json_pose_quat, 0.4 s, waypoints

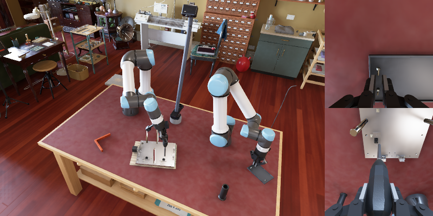R 446 97 240, -11 32 -94, -94 -34 -1, 32. L 214 686 40, 0 0 -100, 56 83 0, 10. Camera 1371 488 1252, -72 -33 -61, -42 91 2
{"right": {"position": [0.446, 0.097, 0.240], "rotation": [0.101, -0.806, 0.567, 0.138], "gripper": 0.032}, "left": {"position": [0.214, 0.686, 0.040], "rotation": [0.001, 0.294, 0.956, 0.001], "gripper": 0.010}}

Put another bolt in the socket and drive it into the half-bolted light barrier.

{"right": {"position": [0.454, 0.100, 0.238], "rotation": [0.102, -0.805, 0.567, 0.138], "gripper": 0.022}}
